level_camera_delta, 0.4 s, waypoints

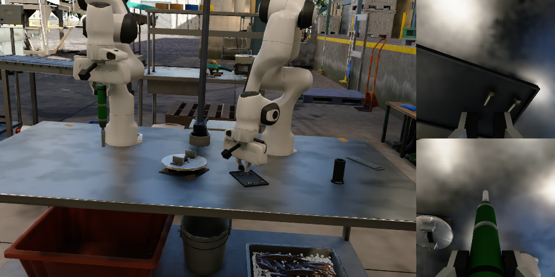R -348 231 1369, -1 100 0, -94 -1 33, 30. L 153 513 1462, -3 100 -2, -65 0 76, 13. Camera 1309, 1 27 96, 100 -4 0

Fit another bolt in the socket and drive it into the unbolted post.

R500499500501500499470 L501506502500500500500
